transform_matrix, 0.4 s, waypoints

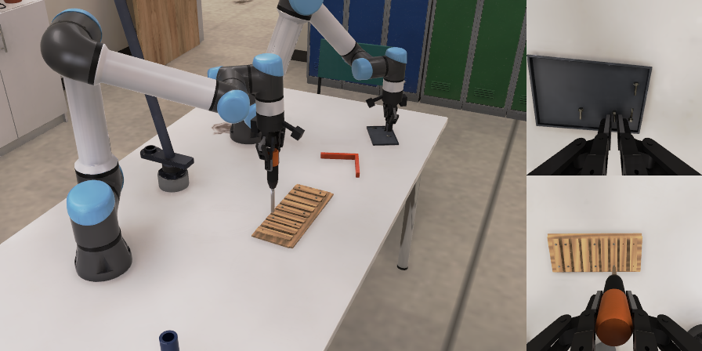R 390 -50 216, 3 0 -100, -2 -100 0, 32. L 530 673 29, 0 1 -100, -55 84 0, 8. Camera 1014 -1300 1013, -40 76 -52, 89 45 -2
right matrix: 0.999 -0.021 0.028 0.390 -0.021 -1.000 0.000 -0.050 0.028 -0.001 -1.000 0.216; gripper: 0.032
left matrix: -0.838 -0.545 0.002 0.530 -0.545 0.838 0.005 0.673 -0.005 0.003 -1.000 0.029; gripper: 0.008

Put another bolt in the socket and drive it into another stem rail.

right matrix: 0.999 -0.021 0.029 0.390 -0.021 -1.000 -0.001 -0.050 0.029 0.000 -1.000 0.217; gripper: 0.015
left matrix: -0.838 -0.545 0.003 0.527 -0.545 0.838 0.006 0.670 -0.005 0.003 -1.000 0.029; gripper: 0.009
